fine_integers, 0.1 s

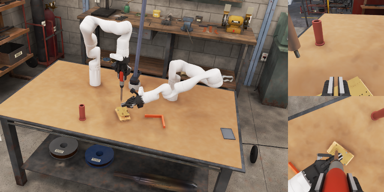R 478 31 346, 0 1 -100, -34 -94 -1, 34. L 433 43 106, 12 -88 -46, -99 -14 0, 6. Camera 1915 461 1125, -84 -16 -52, -23 97 8
47780,3092,34589,-30856,5406,79,3433,43340,4292,10642,16774,-14619,10162,599

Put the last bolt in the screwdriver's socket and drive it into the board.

47882,3065,31689,-31082,3920,86,41,42787,3936,7601,16093,-14702,10232,800
